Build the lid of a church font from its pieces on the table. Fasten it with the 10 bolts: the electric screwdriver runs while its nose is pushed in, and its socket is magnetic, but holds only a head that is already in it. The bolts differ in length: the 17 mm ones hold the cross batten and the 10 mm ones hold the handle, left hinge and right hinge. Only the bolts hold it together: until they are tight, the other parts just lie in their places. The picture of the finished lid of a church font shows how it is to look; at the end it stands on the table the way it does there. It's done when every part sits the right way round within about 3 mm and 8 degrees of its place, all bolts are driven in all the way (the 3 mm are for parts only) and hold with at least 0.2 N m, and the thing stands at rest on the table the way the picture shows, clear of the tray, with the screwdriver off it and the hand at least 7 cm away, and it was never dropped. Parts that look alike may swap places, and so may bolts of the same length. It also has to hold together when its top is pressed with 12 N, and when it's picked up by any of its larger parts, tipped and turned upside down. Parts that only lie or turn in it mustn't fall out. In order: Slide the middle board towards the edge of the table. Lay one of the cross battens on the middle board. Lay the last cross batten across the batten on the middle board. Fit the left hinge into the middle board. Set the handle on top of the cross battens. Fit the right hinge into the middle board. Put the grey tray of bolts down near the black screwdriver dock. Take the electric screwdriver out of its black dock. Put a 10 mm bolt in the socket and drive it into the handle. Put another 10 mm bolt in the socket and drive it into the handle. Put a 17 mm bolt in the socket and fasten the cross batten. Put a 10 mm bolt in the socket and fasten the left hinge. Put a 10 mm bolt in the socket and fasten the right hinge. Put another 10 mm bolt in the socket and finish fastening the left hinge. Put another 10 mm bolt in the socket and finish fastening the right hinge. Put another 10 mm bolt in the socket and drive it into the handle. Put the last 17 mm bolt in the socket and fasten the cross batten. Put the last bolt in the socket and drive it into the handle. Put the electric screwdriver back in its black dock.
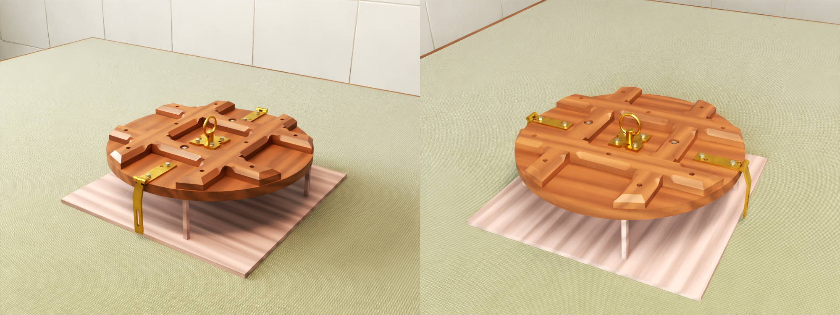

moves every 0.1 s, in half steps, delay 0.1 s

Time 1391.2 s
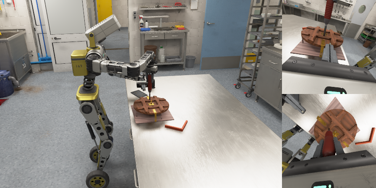C525 R514671674500600500592500461031e486623608 L503703709512510401401499488002e427681775

hold
hold
hold
hold
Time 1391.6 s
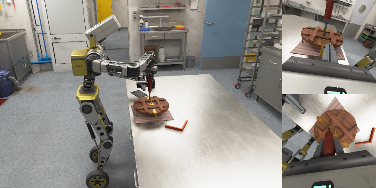C525 R514671674500600500592500461031e485623608 L503703709512510401401499488002e427681775

hold
hold
hold
hold
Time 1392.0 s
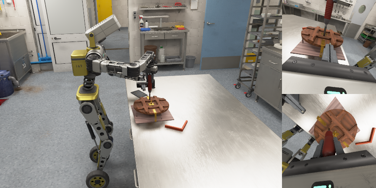C525 R514671674500600500592500461031e485623608 L503703709512510401401499488002e427681775

hold
hold
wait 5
R500506500
R500504500
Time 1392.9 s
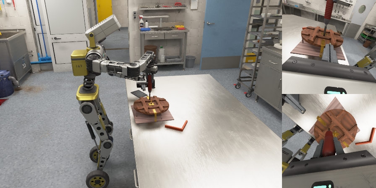C525 R514671674500600500592500461031e485623608 L503703709512510401401499488002e427681775

R500496500
R500488500
R498482512e505484509
R490472531
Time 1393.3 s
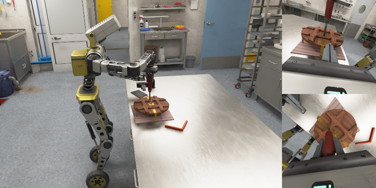C525 R514670674500600500592500461031e485622608 L503703709512510401401499488002e427681775

R482468556
R477464575
R472460587
R472454590
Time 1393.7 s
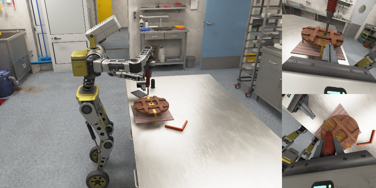C525 R510663687500600500592500461031e488618617 L503703709512510401401499488002e427682776

R474458589
R473472583
R479486563e498484557
R485500538
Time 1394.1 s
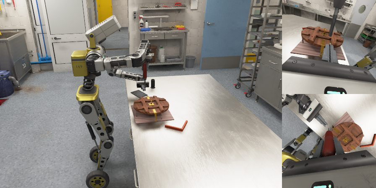C525 R504656706500600500592500461031e489614635 L503703709512510401401499488002e427682776

R493506517
R497506506
hold
R500500500
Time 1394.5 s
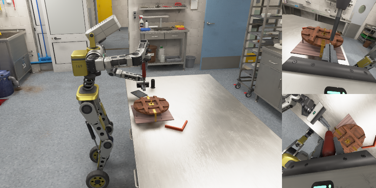C525 R503657709500600500592500461031e489613639 L503703709512510401401499488002e427682775

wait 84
R500500500
R500504500
R500506498
R500508498
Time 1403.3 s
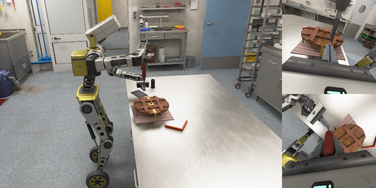C525 R503658709500600500592500461031e489614639 L503703709512510401401499488002e427682776

R500508500
R500508500
R500506500
R500508500
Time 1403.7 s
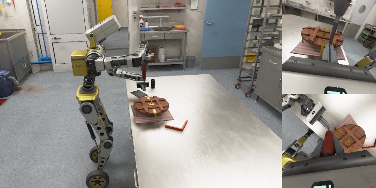C525 R503660709500600500592500461031e489615639 L503703709512510401401499488002e427682776

R500510500
R500510500
R498510500
hold
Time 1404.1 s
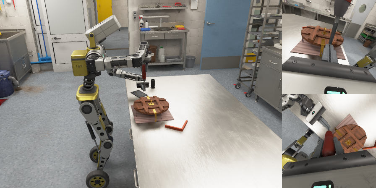C525 R503661709500600500592500461031e489616639 L503704709512511401401499488002e427681776

hold
R500504498
R500500500
R500498500
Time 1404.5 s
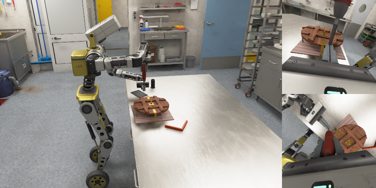C525 R503661709500600500592500461031e489616639 L503703709512511401401499488001e427681776

R500498500
hold
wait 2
R498500500
hold
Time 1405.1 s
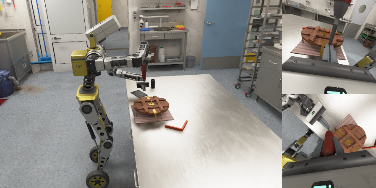C525 R503660709500600500592500461031e489616639 L503703709512511401401499488001e427681776

L500498500
R500500500
hold
hold
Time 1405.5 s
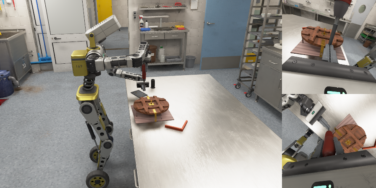C525 R503660709500600500592500461031e489616639 L503703709512511401401499488001e427681776

hold
hold
hold
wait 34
L500500500500500500514
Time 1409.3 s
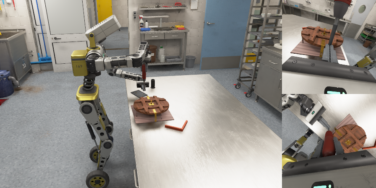C525 R503660709500600500592500461031e489616639 L503703709512510401401499488001e427681776

L500500500500500500513
hold
hold
hold
